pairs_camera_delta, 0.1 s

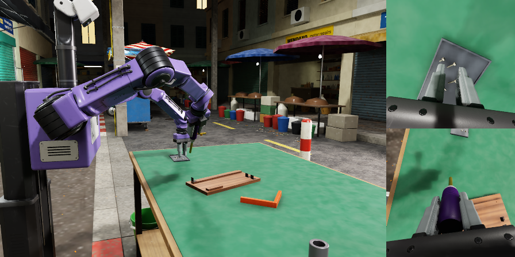R 5 12 1260, -12 66 74, 83 -34 44, 32. L -64 149 1725, 1 99 15, -86 8 -50, 22. Base. Camera 1203, 0 -99 -15

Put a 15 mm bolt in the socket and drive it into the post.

R: position x=+0 y=-1 z=+0 rotation rx=+0.1 ry=+0.0 rz=+0.0 grip=-10 | L: position x=-5 y=+5 z=-1 rotation rx=-0.1 ry=-29.2 rz=-4.5 | base forward=+0 left=+0 turn_left=+0.0
